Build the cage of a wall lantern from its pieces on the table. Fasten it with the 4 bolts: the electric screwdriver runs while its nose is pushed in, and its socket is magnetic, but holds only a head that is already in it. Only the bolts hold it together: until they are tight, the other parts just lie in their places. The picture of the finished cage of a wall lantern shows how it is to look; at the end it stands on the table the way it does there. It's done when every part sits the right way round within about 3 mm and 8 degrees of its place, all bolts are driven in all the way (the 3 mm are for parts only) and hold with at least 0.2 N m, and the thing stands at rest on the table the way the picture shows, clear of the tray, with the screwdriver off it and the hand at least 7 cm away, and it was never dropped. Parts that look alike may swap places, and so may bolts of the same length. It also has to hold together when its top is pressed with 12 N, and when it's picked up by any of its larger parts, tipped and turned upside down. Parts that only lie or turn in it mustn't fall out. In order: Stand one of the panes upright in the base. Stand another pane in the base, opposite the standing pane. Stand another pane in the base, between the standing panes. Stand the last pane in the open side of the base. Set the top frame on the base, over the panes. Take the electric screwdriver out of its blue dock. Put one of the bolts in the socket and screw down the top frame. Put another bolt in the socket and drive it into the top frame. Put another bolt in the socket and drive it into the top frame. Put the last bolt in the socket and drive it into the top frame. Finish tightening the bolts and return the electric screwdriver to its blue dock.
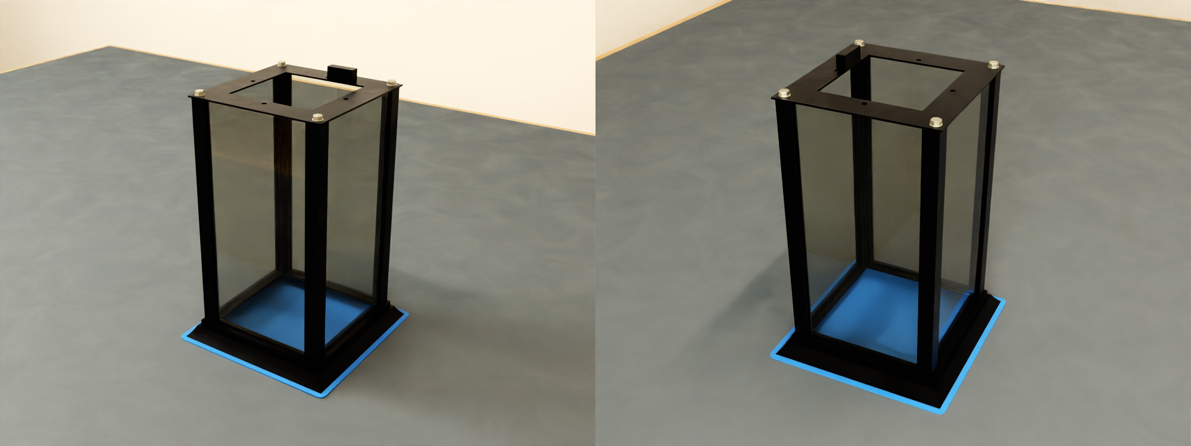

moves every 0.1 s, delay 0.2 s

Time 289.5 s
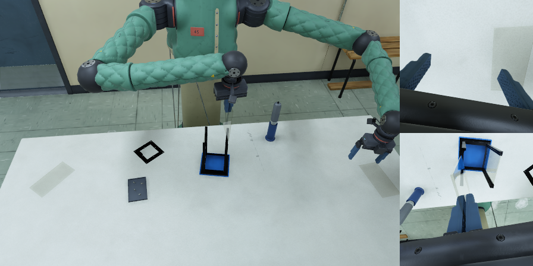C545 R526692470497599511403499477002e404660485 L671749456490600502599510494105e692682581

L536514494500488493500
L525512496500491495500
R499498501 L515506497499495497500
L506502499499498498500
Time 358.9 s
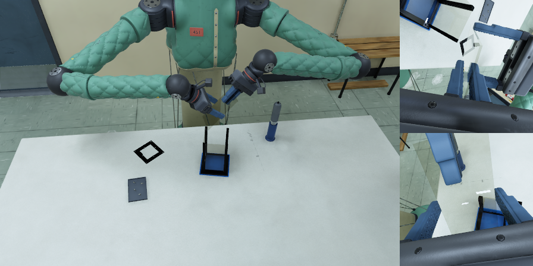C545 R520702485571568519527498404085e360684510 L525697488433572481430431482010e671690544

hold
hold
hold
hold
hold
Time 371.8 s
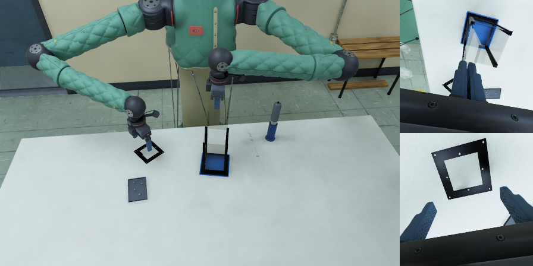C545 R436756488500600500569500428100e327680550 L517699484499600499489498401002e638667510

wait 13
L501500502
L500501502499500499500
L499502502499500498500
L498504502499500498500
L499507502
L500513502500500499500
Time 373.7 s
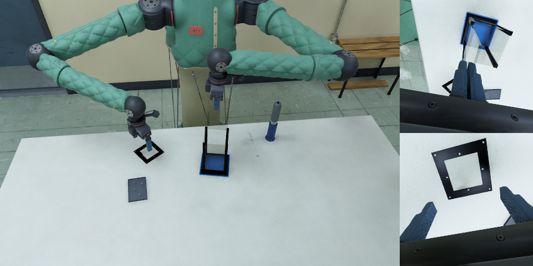C545 R436756488500600500569500428100e327680550 L517700484500600498489498401002e637667509

L500520501
L500527501
L500534502
L501537502
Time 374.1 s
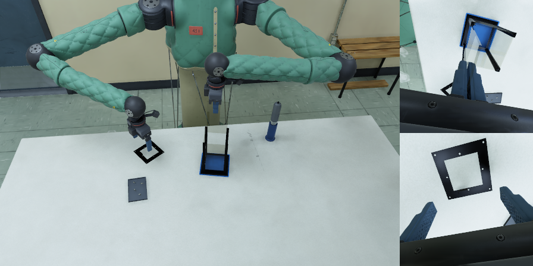C545 R436756488500600500569500428100e327680550 L517707484502600497489498401002e637669509

L501539501
L500539501
L500539502
L500534501
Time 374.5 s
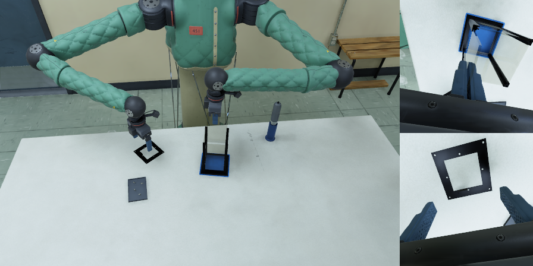C545 R436756488500600500569500428100e327680550 L517723484502600497489498401002e637678510

L500525501
L500517501
L500510501
L500505501
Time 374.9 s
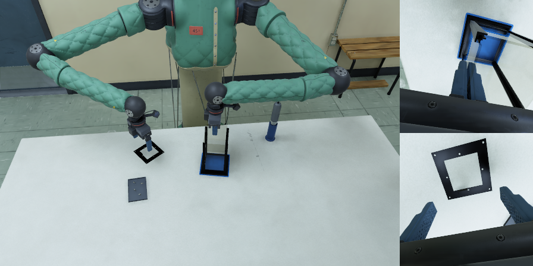C545 R436756488500600500569500428100e327680550 L517738484502600498489498401002e637686512

L501502501
L501501501
hold
hold
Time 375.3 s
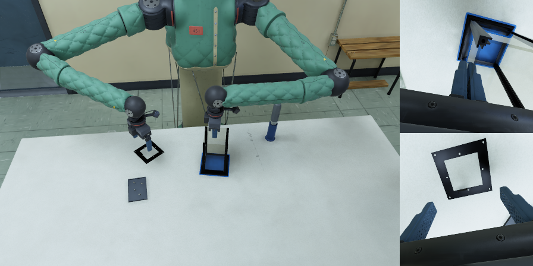C545 R435756488500600500569500428100e327680550 L517741484501600497489498401002e637688513

hold
hold
Le496519502
hold
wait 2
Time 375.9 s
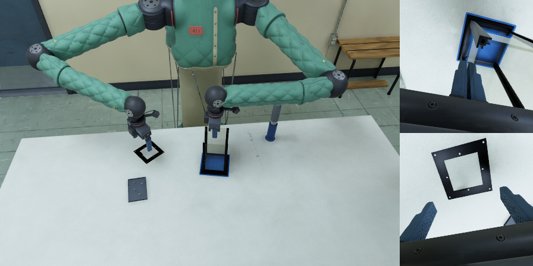C545 R435756488500600500569500428100e327680550 L517741484501600497489497401002e637691513

hold
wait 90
L501501501500500499516
hold
hold
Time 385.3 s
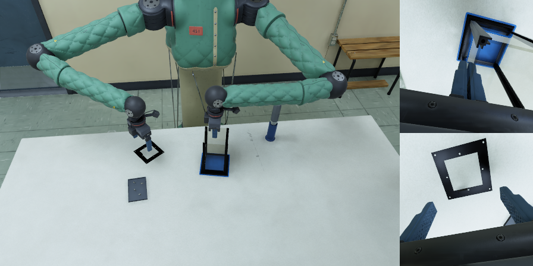C545 R436756488500600500569500428100e327680550 L517741484501600497489497401002e637693514

hold
L501495502
L501490502
L501480501
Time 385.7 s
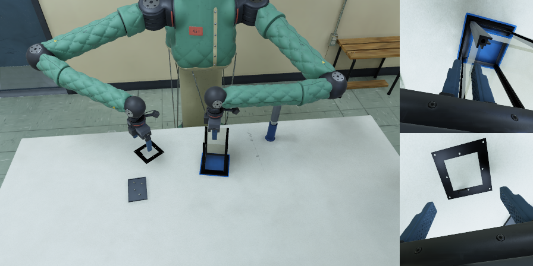C545 R435756488500600500569500428100e327680550 L517742484502600497489498401018e637693513

L501470500500500500505
R500499501499503501493 L501459501499500500504
R500501501499508501500 L501453503
R500502501500515500475 L503451504500501501503
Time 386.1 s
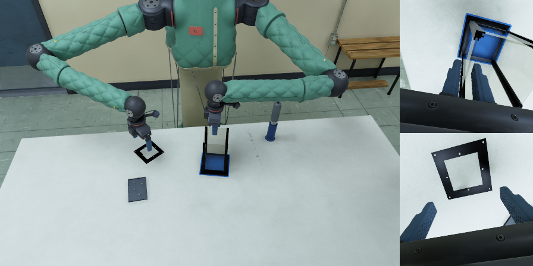C545 R435756488500600500569500428100e327680550 L517732484502600497489497401022e637689512

R499504501500524500500 L509458505501503500500
R498505501500531500482 L518467507500506500512
R497506501500534500500 L528479512500509500500
R497506500500535500482e501503499 L537489516500512500512
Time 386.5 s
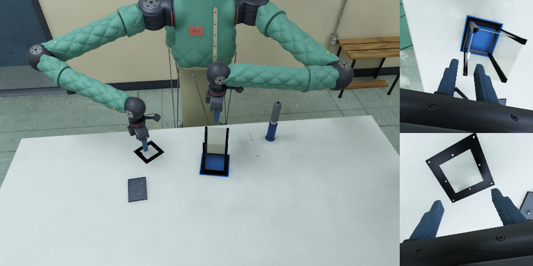C545 R435758487499600499546500411065e327681550 L519713485502600497486497401034e638679511

R498506500500534500500 L542496518500513500500
R498506500500534500488 L544500518500514501511
R497507501500534501500 L544502518501515500500
R496507501500535501500 L544502519501515500510e536498536
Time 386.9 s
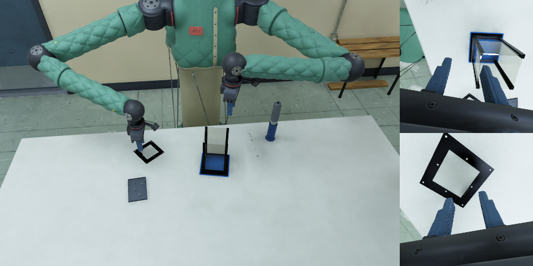C545 R433761486499600500497500400029e326682551 L535710491501600496468496405055e651676520

R496506501500535500500 L544501520500514500500
R497507501500532500500 L544500520500514500507
R498508501499527500500 L544500519500514500500
R499511501499520500495e503504496 L544501519500514500500
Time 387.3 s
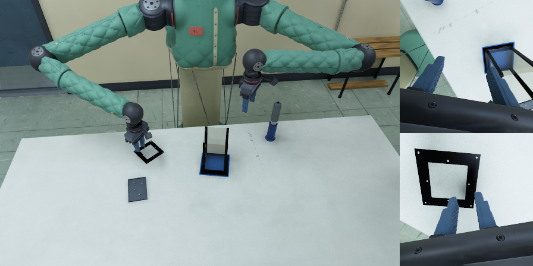C545 R431764486499600501448500415026e326685553 L554711499500600496448496414074e668675537

R500514501500510500500 L543501520500514500500
R500514500500504500491 L540500518500513500500e525494544
R500513501 L536499515500512500500
R500509501 L529499512501509500505
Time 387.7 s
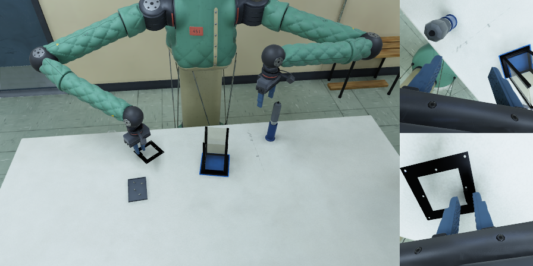C545 R431770486499600500429500430017e326686553 L573711507499600496431496428074e683674558

R500505500 L522500510501507500500
R500502500500499500482 L515500508500505500500
L509499505500503500497
R501499501500500500500 L506499502
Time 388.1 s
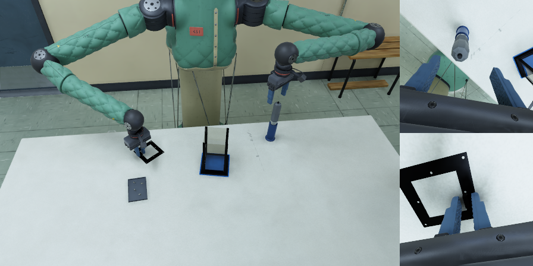C545 R430774486499600500428499431007e327688553 L584712511498600497422496437079e691672574

hold
L500499501
hold
hold
hold
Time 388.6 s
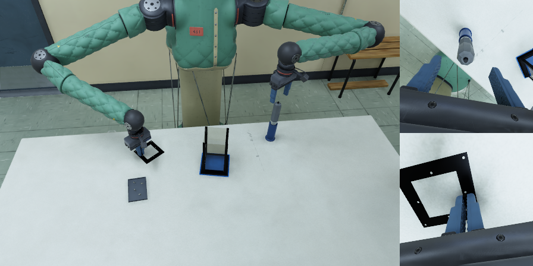C545 R430774486499600500428499430005e327689553 L586712512498600497421497439076e692671577

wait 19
R500498501
R500496501
R500491501
R500484501
R501473500
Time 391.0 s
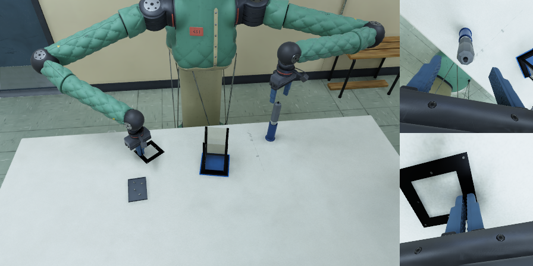C545 R431773486499600501428500430005e327689553 L586712512498600497421497439076e692671577

R502464500
R508460499500498500500
R516458498500496500500
R524460496500495500500
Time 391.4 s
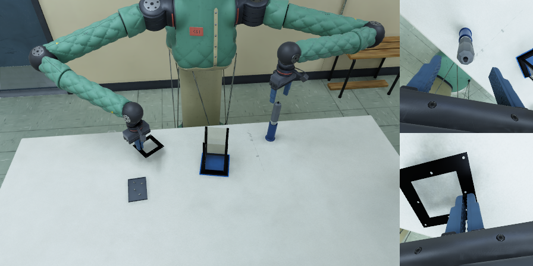C545 R431761486499600500429499430005e326685553 L586712512498600497421497439076e692671577

R530461494500493500500e518496468
R535464494501492500500
R537464494500491500500
R538465494500491500500
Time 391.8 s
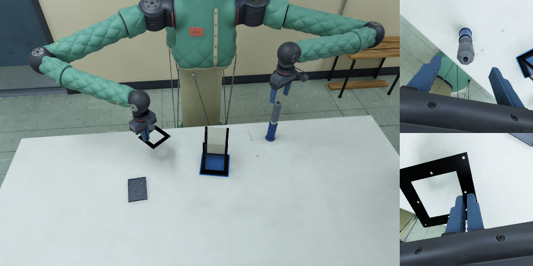C545 R442745483499600500435499424005e330683545 L586712512498600497421497439076e692672577

R538468494500491500500
R540469493500491500500
R541471492500491500500e535494460
R541473493500491500500
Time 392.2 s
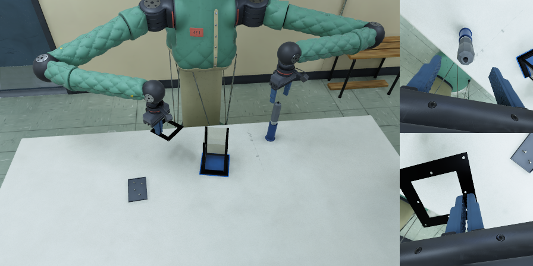C545 R459731480499600500446499416005e340682530 L586712512498600497421497439076e692672577

R543474493500490500500
R542479493500490500500
R544482492499490499500
R545487492499489499500
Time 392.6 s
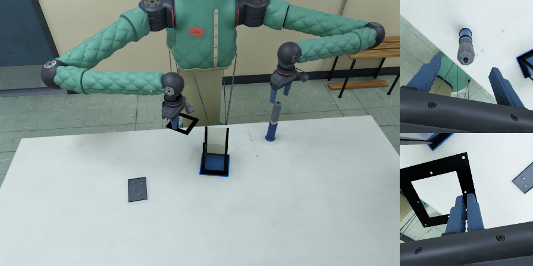C545 R477720476498600500458500409005e355679514 L586712512498600497421497439076e692672577

R546490491500489500500e546497469
R548492491500489500500
R548495491500489499500
R544499492499489499500
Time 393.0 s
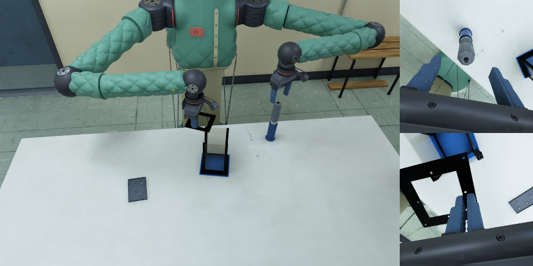C545 R498715472498600500474500404005e373677500 L586712512498600497421497439076e692671577

R539501493499490500500
R529505495500493500500
R518509497500496499500
R508511499499498499500
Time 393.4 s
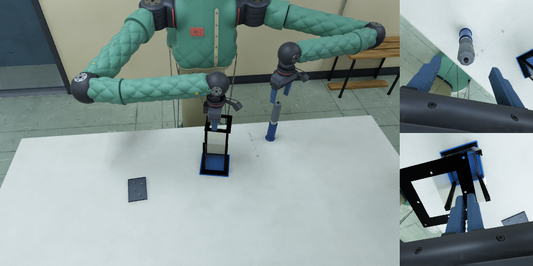C545 R517715469498600500489500401005e391677490 L586712512498600497421496439076e692671577

R502512501e505505499
R499509501
R499506501
hold
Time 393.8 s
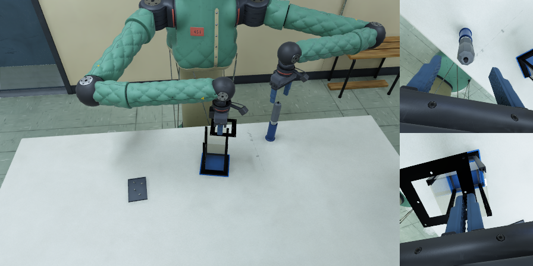C545 R520721468498600499492499400005e396680489 L586712512498600497421496439076e692671577

hold
hold
hold
hold
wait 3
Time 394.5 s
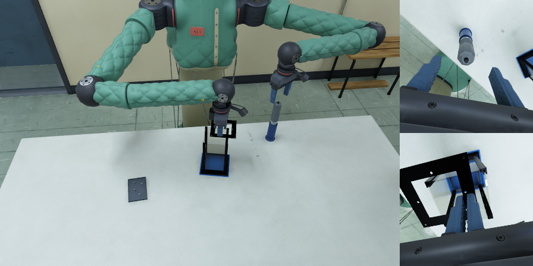C545 R520722468499600499491499400005e396680489 L586712512498600497421496439076e692671577

hold
R499499501
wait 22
R497499499
R494501497
R490503494
R487504492
R486504491
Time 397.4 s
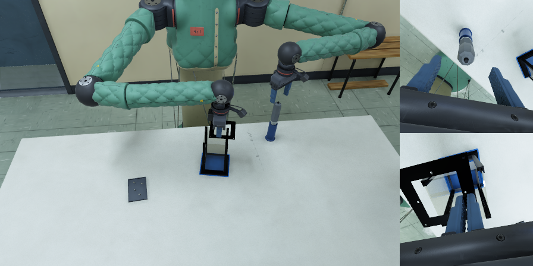C545 R519723467499600499492499400005e395680489 L586712512498600497421496439076e692671577

R487504492
R491504495
R495505498
R498504500
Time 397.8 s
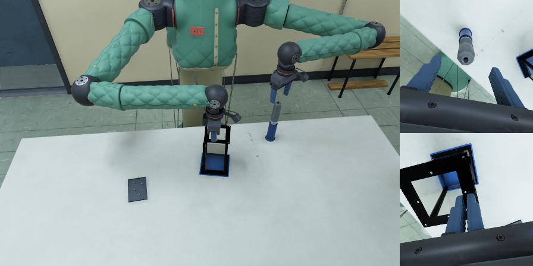C545 R514725463499600499491499400005e391681491 L586712512498600497421496439076e692671577

R499502501
hold
R499499501
hold
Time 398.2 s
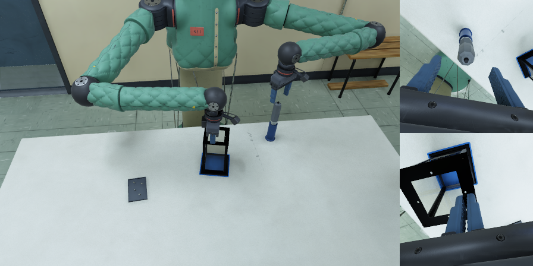C545 R513727462499600499491499400005e390682492 L586712512498600497421496439076e692671577

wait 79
R499499501500500500514
R499499501500500500513
hold
hold
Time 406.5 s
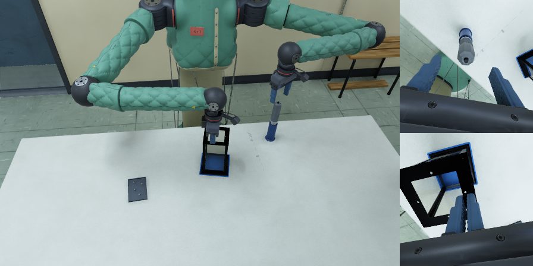C545 R513727462499600499492499400015e390682492 L586712512498600497421496439076e692671577

hold
R499496501
R499493501
R499485501
R499476502500500500506
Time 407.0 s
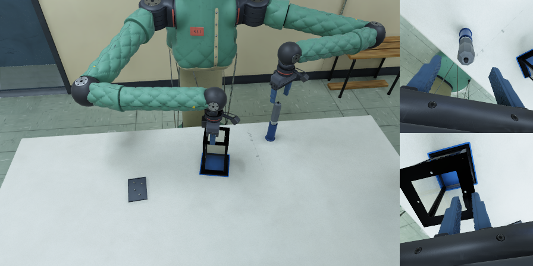C545 R513726462499600499491499400018e390682492 L586712512498600497421496439076e692671577

R497468501
R494465499500499500515
R486476497
R477490494500498500515e485494506
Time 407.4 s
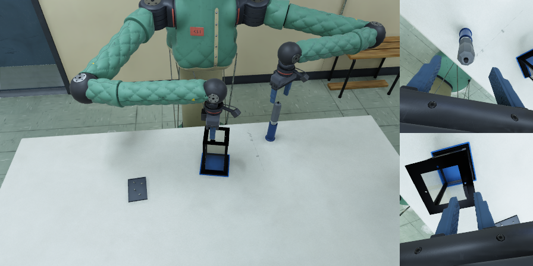C545 R513716462499600499492499400033e390678491 L586712512498600497421496439076e692671577

R467506491500497500500
R461517490500496500514
R457524489500496500500
R457524488500496500514
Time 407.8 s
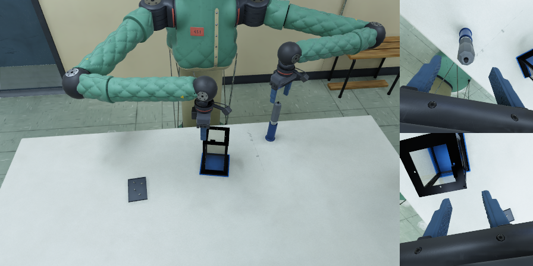C545 R502714459498600499495499400058e383675494 L586712512498600497421496439076e692671577

R457526488500496500500
R458525488500496500514e474508519
R458526488500496500500
R458525488500496500512 L499499501500500500494
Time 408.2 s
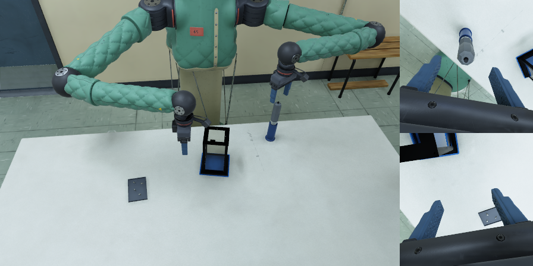C545 R484726454499600500502500400086e369680503 L586712512498600497421496439076e692671577

R457526488500496500500 L500502501
R456525488499496500507 L500506501500499499482
R457524488499496500500 L500517501500498499500
R457525487500496500500e484504516 L499527501500497500491
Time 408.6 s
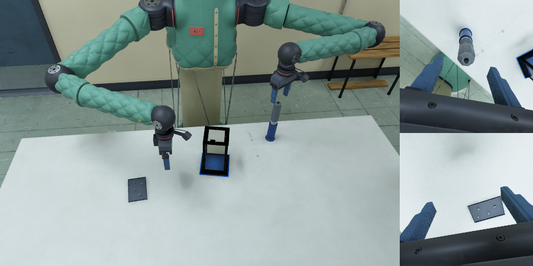C545 R466737448499600500508500400109e358683512 L587713512498600497421496438060e692671578

R459524487500496500500 L500534500
R458525488500496500500 L500538500499499500494
R462524489500496500500 L500535501
R466520489499497500500 L500526501500500500497
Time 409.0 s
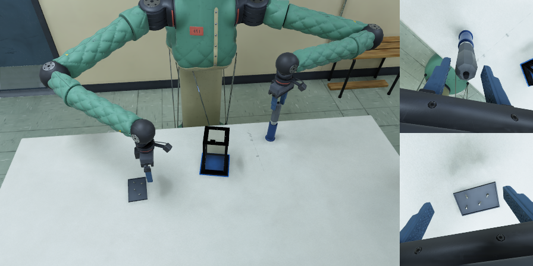C545 R448748443499600500514500401109e349684521 L587726511499600497423497436043e692675579

R470517491499497500500 L500518501
R477513494 L499508501500500500478
R484508496500499500500 L499502501
R489505497500499500500
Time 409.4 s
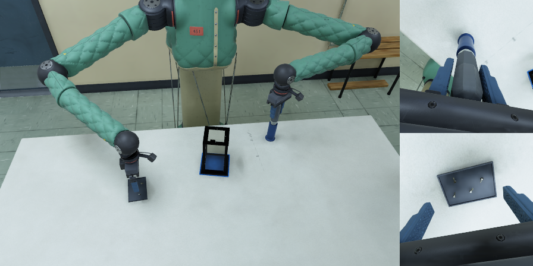C545 R434757438499600500519500402109e344687527 L587736511499600497423497436032e692680580

R495502499
hold
hold
hold
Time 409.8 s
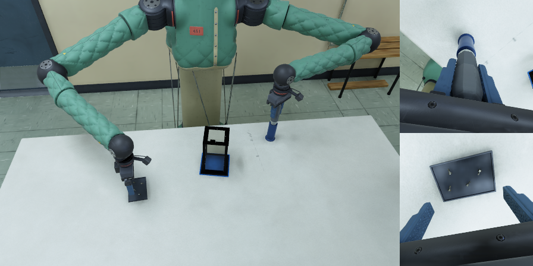C545 R430760437499600500520500402109e343687529 L587736511499600497423497436032e692680579

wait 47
R500500502500501500486 L500499501
R501501503500504500500 L500498501
R502502505500509500460e503501496 L499491501
R502504508500515500463 L500481501499500500500
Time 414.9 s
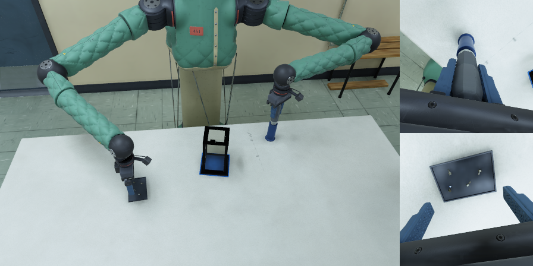C545 R430760437499600500519500402099e342687529 L587736511499600497423497436032e692680579

R502505511500520500460 L500470502
R503507513500522500466 L500459502e499486493
R503507513500521500479 L500451501
R502505510500517500500 L500447500
